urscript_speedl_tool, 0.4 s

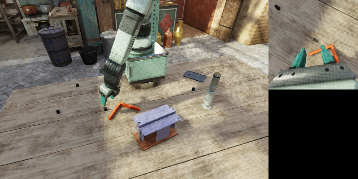R -152 510 597, -29 94 21, 59 0 81, 51. Camera 618, -2 60 80, 100 3 0

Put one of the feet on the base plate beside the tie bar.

speedl(in_tool([0.037, 0.028, 0.124, -0.15, 0.33, 0.33]), a=5)
rq_move(109)
